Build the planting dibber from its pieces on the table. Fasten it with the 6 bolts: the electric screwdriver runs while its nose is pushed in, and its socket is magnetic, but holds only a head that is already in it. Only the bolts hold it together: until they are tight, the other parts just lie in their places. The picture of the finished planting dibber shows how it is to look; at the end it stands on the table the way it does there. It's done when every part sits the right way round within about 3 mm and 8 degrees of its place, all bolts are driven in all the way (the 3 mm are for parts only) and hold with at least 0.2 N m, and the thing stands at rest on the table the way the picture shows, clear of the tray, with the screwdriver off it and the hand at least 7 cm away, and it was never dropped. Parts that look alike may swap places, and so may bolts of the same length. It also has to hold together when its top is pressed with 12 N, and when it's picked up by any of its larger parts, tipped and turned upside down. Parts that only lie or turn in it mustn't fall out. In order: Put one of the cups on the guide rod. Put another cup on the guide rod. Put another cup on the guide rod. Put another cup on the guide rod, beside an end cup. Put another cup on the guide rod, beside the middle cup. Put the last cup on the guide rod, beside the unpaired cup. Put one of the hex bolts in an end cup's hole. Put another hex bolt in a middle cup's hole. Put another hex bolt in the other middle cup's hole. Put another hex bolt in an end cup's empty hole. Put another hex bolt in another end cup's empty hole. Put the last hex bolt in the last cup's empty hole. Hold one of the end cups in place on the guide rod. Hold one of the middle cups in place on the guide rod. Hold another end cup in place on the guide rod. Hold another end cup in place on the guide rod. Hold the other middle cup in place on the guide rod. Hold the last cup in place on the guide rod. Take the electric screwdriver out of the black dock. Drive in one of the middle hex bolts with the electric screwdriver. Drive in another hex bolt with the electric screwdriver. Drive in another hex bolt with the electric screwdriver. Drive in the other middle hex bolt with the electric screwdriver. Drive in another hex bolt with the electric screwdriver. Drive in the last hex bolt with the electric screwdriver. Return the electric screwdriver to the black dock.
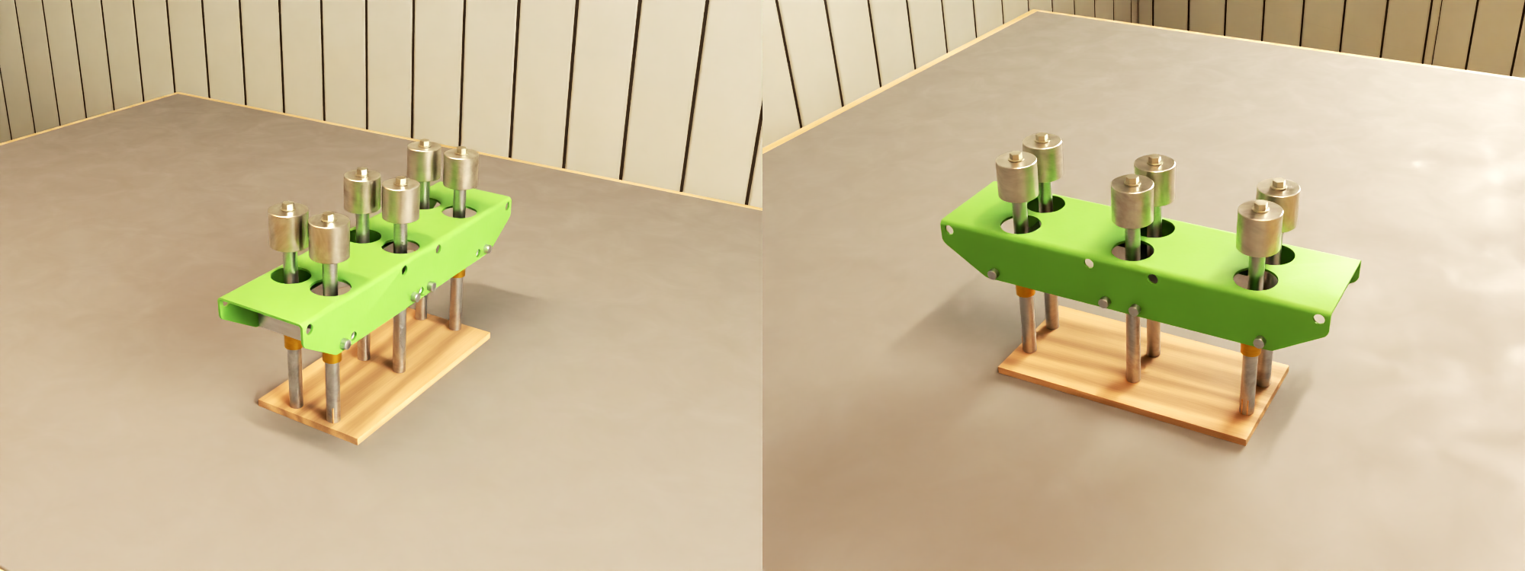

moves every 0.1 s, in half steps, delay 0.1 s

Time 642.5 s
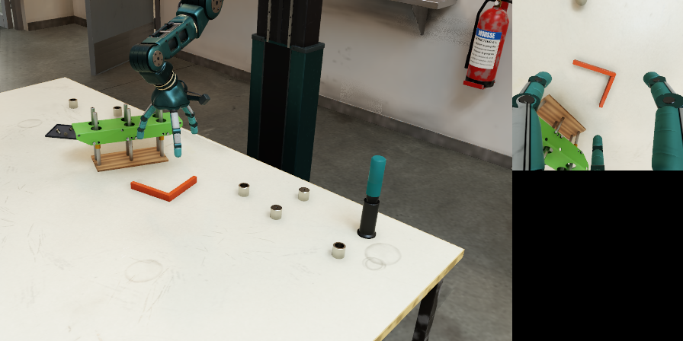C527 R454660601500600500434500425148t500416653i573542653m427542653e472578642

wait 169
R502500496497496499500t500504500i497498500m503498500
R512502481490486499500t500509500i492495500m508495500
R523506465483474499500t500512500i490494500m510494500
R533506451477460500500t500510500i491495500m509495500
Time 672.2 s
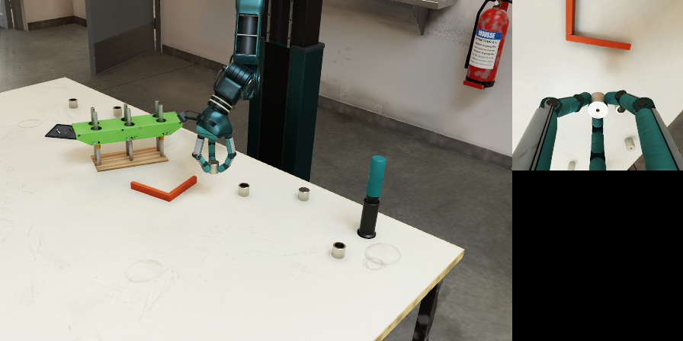C527 R481673594499600499580501560025t500480652i518510652m481511652e501640667

R408466545501528502500i484492492
R409468547501526502500i484492492
R406470546501526502500i484492492
R405470545500528500500i484492492
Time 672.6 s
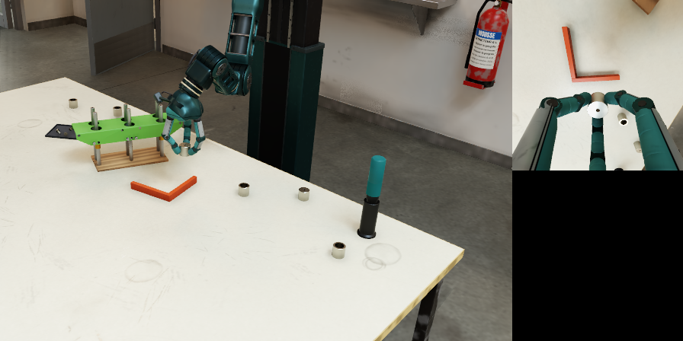C527 R461666604499600499590501543025t500480652i518510652m481511652e494640668

R405470545500528500500i484492492
R405474545501528502500i484492492
R405474545501528502500i484492492
R405472545501528502500i484492492
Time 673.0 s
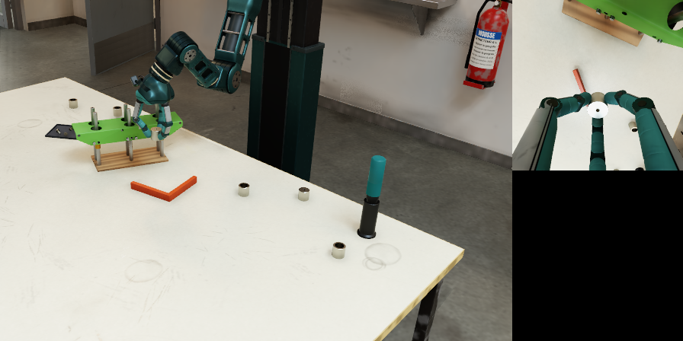C527 R440660614499600499597501524024t500480652i518510652m481511652e485638667

R405470545501526502500i484492492
R407472544501526502500i484492492
R409474542501528502500i484492492
R409474542501528502500i484492492
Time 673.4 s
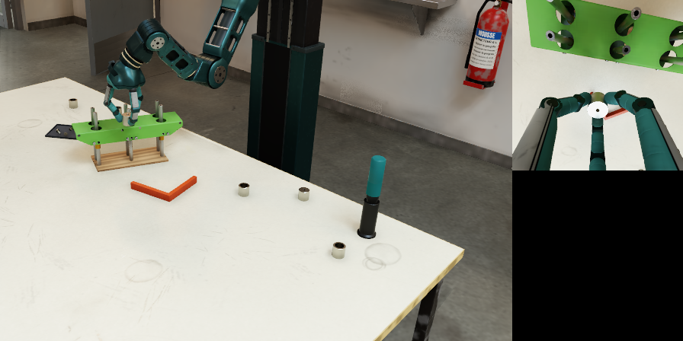C527 R420654623498600500600502504024t500480652i518510652m481511652e474633666

R417478540501524502500i484492492
R426484536498520501500i484492492
R444494528498516501500i484492492
R464500518501512502500i484492492
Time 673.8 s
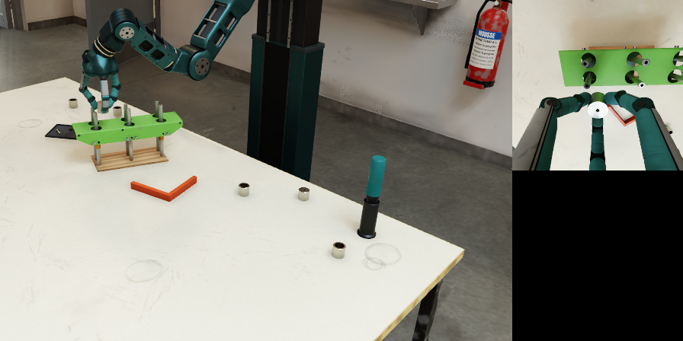C527 R402650632498600500599502485024t500480652i518510652m481511652e462627666

R482502509501506502500i484492492
Ri484492492
Ri484492492
Ri484492492
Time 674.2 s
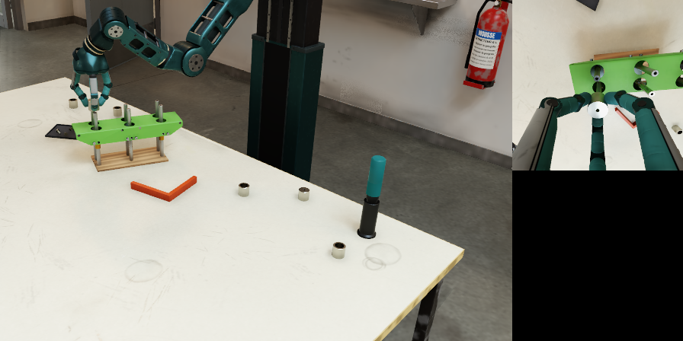C527 R397650634498600501598502480024t500480652i518510652m481511652e459626667

Ri484492492
Ri484492492
Ri484492492
Ri484492492
Ri484492492
Ri484492492
Ri484492492
Ri484492492
R500504500i484492492
R502516499501500497500i484492492
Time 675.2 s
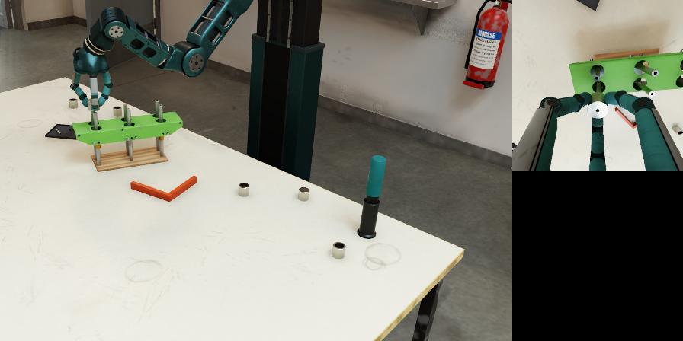C527 R397650634498600501598502480024t500480652i518510652m481511652e460626667

R502526499i484492492
R502528499i484493492
R500526500i484493492
R500522500i484493492
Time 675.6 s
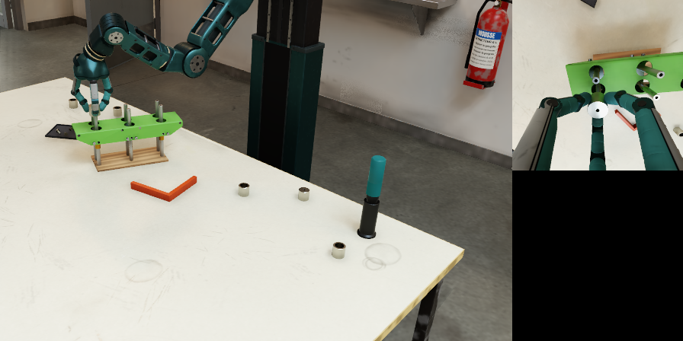C527 R397655634499600501598501480024t500480652i518510652m481511652e460627668

R501514502i484493492
Ri484493492
R500500500i484493492
Ri484493492
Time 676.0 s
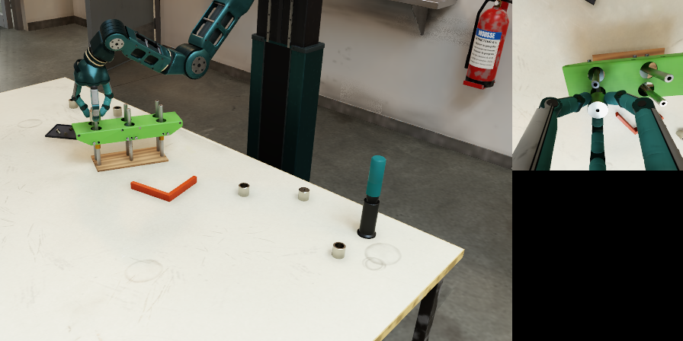C527 R397658634499600501598501480024t500480652i518510652m481511652e461628669

Ri484493492
Ri484493492
Ri484493492
Ri484493492
Ri484493492
Ri484493492
Ri484493492m517490491
Rt500511496i486494494m514491493
Rt500505498i494497497m506496497
Rt500499500i501500500m499500500
hold
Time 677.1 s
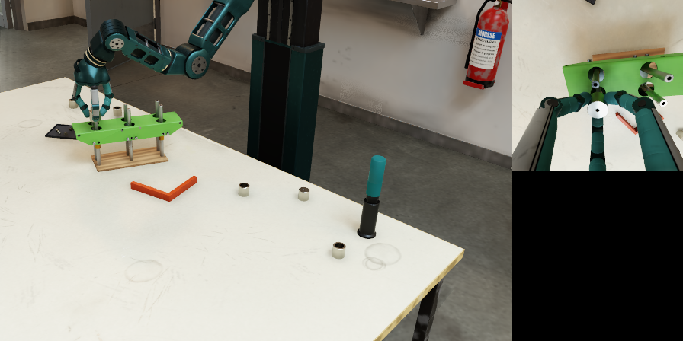C527 R397658634499600501598501480025t500480653i518510652m481511652e461628669

Rt500498500i501501500m499501500
Rt500498500i502501500m498501500
Rt500495500i504502500m496502500
Rt500491500i508504500m493504500
Ri506504500m495503500
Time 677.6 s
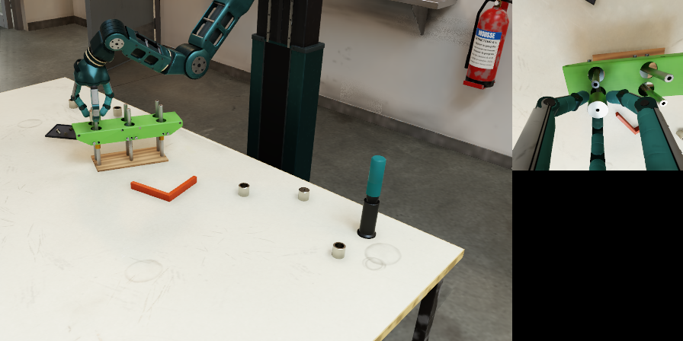C527 R397658634499600501598501480034t500475653i522512652m478513652e461628668

hold
hold
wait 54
R500490500
R501474502i501501500m499501500
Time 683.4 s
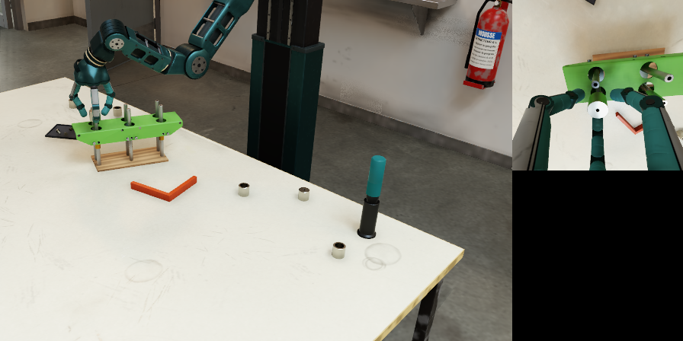C527 R397658634499600501598501480045t500468653i527516652m473515652e461628668

R498462501t500498500i502501500m498501500
R497460502
R482464516501502502500
R463468532499502503500
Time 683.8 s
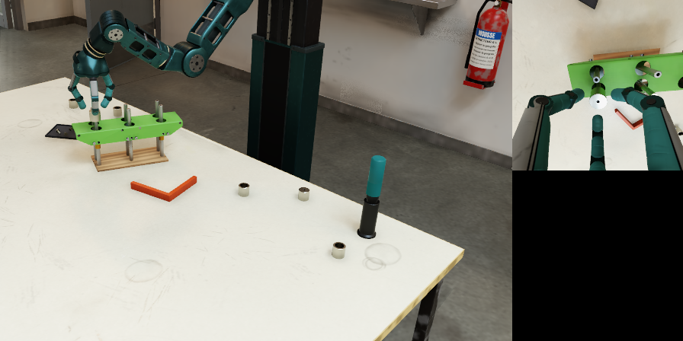C527 R397651634499600501598501480049t500467653i528516652m472516652e459626667

R451476542498502504500
R449484543
R459492537498502501500
R474496526498502501500
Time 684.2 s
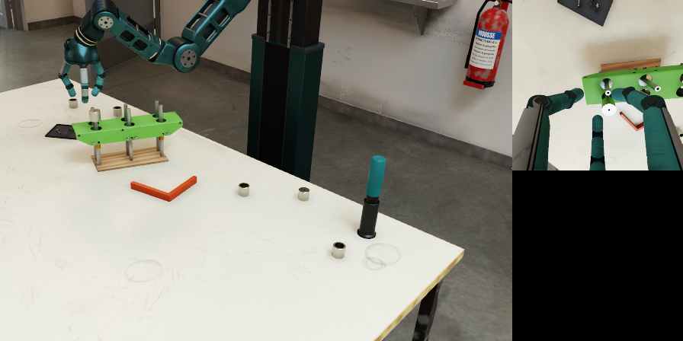C527 R388646642497600500598503479050t500467653i529517652m472516652e454623670

R487498513499502503500
hold
R500500500
hold
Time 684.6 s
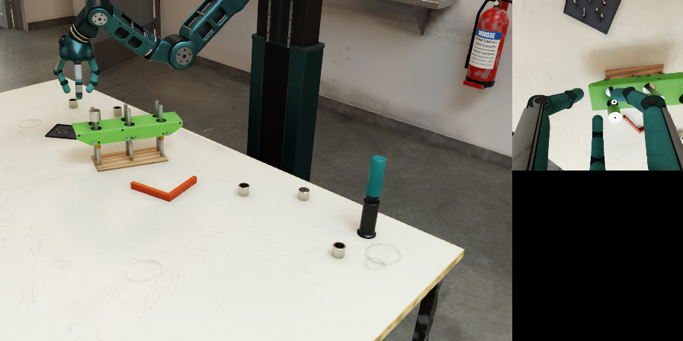C527 R384646646496600499597504477050t500467653i529517652m472516652e452622672

hold
hold
B500500503
R505500492500498500500 B500500509
R508500483500496500500 B500500516
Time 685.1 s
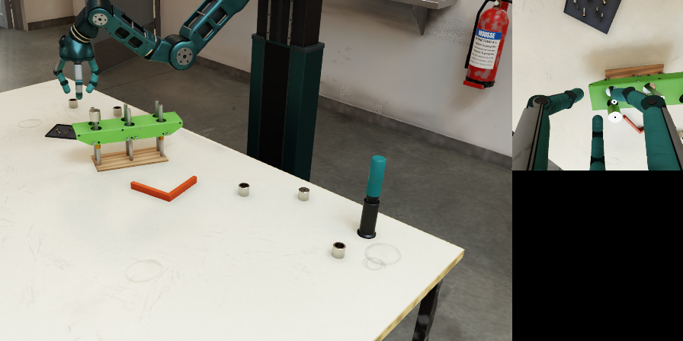C527 R384646645496600499597504478050t500467653i529517652m472516652e452622672

R515500475500496500500 B500500523
R518500471500494500500 B500500530
R519500473500494500500 B500500536
R520500474500494500500 B500500542
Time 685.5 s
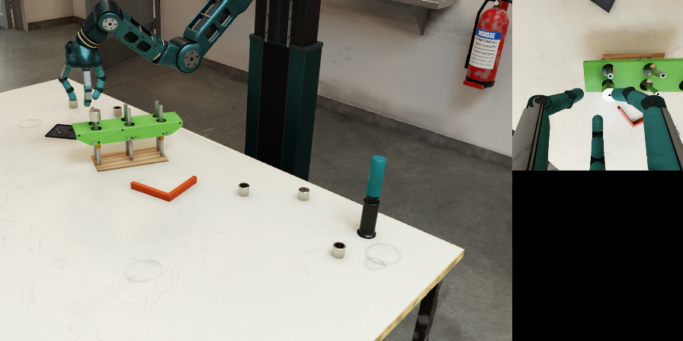C527 R394646630496600499599504489050t500467653i529517652m472516652e457622666

R519500475500494500500 B500500548
R520500477500494500500 B500500554
R521500478500494500500 B500500559
R521500482500496500500 B500500564
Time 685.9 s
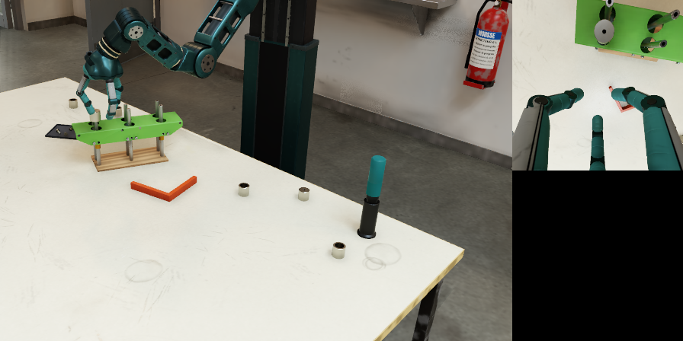C527 R413646608496600498600504508050t500467653i529517652m472516652e467623656

R520498483500496500500 B500500569
R519498485500496500500 B500500572
R516500489500496500500 B500500575
R515500492500496500500 B500500579
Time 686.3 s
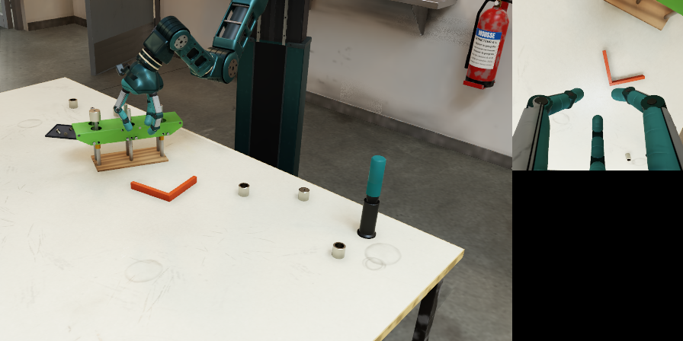C527 R443645586497600497595504532050t500467653i529517652m472516652e483623645

R515500493500496500500 B500500582
R516500494 B500500584
R512500496500498500500 B500500584
R508498499 B500500586
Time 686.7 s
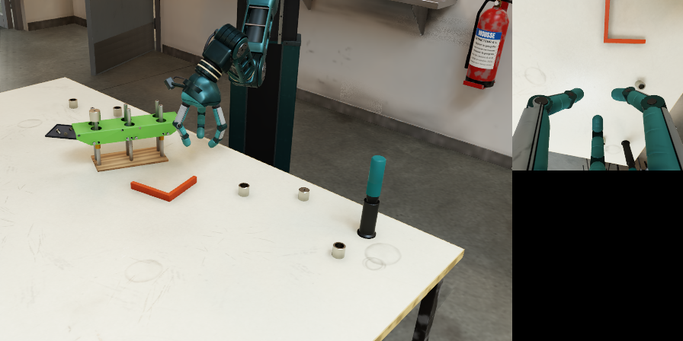C527 R481646571498600497583504556050t500467653i529517652m472516652e504623639

R506498499500498500500 B500500586
R504500499 B500500586
B500500585
B500500584
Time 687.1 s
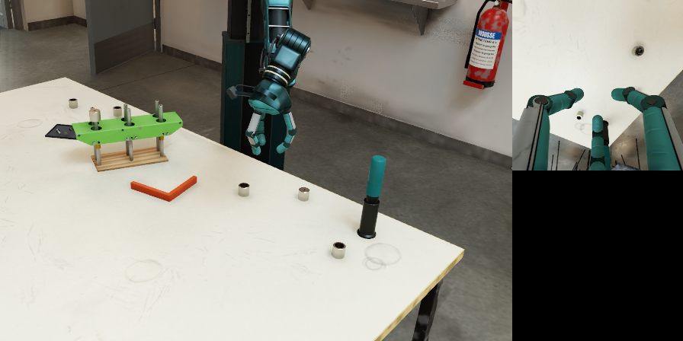C527 R521646566498600496565504576050t500467653i529517652m472516652e525623638

R496500500 B500500583
R491500500 B500500580
R488500500498502499500 B500500577
R487498498498504499500 B500500573
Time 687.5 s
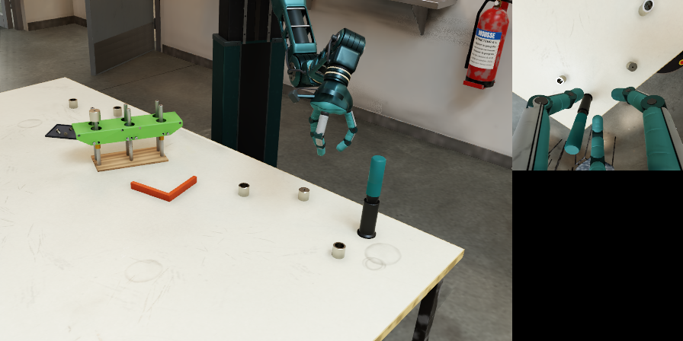C527 R557646571499600496545504589050t500467653i529517652m472516652e545623642

R484500495500504500500 B500500568
R481500494 B500500564
R480500492500504500500 B500500560
R480500491500504500500 B500500555
